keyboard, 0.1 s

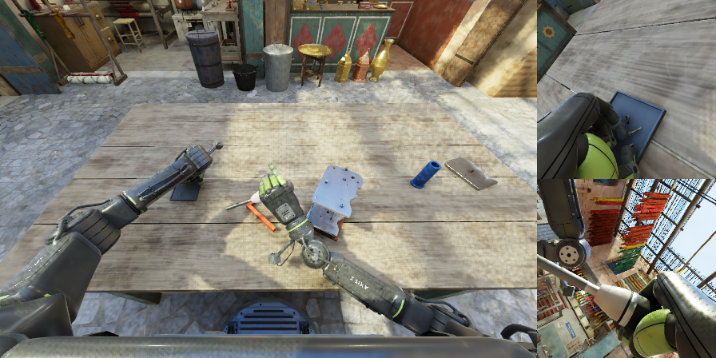R -7 416 343, -25 15 96, -55 -83 -1, 0, tips 15 43 122, 21 49 125, 4 45 121, -12 47 122, -27 89 109. L -286 583 470, 0 100 1, 85 1 -53, 1, tips 17 -35 106, 18 -59 108, 6 -44 74, -10 -40 66, -22 -39 60. Base. Head 0 50. Camera 582, 0 77 64, 100 0 0

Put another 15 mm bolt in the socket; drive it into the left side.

L> x1 thumb -1 -1 -1
